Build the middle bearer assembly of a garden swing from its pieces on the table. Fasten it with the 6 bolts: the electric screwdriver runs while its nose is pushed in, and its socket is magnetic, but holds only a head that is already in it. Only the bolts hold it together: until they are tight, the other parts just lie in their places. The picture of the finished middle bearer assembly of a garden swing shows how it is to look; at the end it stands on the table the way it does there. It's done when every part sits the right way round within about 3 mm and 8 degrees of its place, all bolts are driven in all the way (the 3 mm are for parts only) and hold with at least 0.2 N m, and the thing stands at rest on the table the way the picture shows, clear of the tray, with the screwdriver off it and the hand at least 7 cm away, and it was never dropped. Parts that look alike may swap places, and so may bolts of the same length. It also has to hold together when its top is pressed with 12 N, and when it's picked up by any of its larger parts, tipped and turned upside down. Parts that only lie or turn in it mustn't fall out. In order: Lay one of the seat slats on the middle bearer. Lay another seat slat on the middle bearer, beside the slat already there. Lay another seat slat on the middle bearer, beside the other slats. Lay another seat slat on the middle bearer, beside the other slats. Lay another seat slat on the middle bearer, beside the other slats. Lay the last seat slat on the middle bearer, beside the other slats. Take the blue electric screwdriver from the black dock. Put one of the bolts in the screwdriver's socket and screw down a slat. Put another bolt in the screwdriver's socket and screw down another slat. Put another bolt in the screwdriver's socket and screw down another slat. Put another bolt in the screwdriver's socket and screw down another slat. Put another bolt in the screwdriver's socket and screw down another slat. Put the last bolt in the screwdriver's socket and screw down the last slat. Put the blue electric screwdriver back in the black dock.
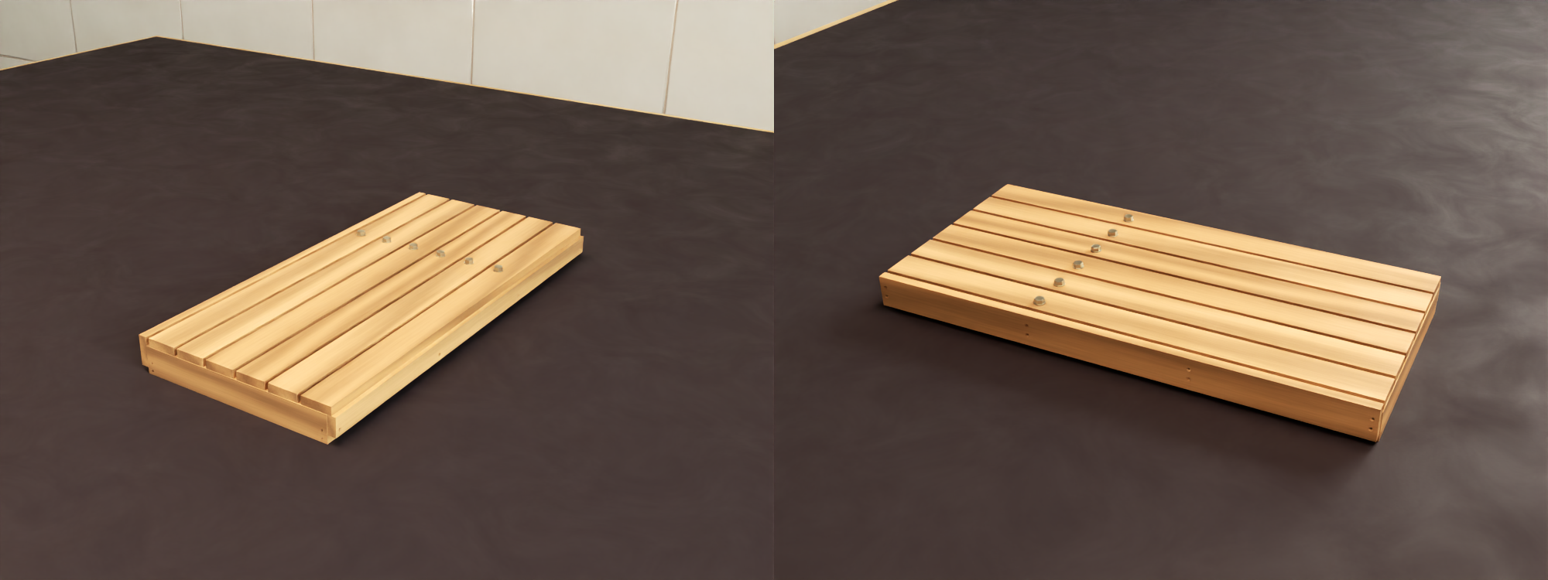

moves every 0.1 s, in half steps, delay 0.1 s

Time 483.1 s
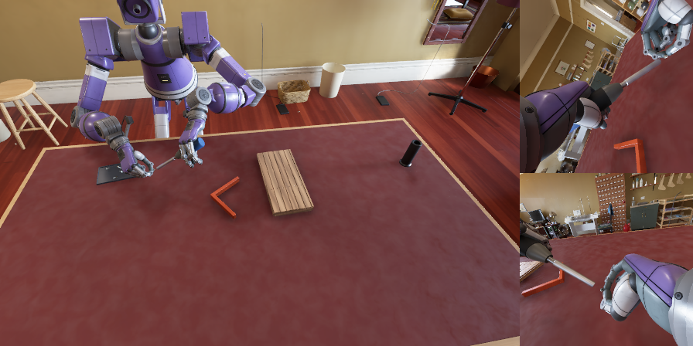C547 R404679417568573503508497400000t517541606i521553608m506545563r490544555e315671486 L447662415531584455544530585000t518435614i522428625m504456621r488437620e492650510

R508496499
R514492499t502505498
R514492497 Lm500504497
R510492497 Li499505500m500505497
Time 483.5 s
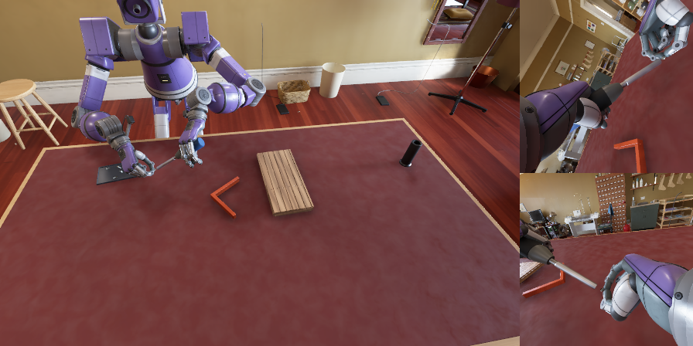C547 R405678416568573503508497400000t517541606i521553608m506545563r490544555e316671485 L447662415531584455544530585000t518435614i522428625m505455622r488437620e492650510

R506494500
R504496502 Lm501501500
Rt500506496i499496498
R502500500
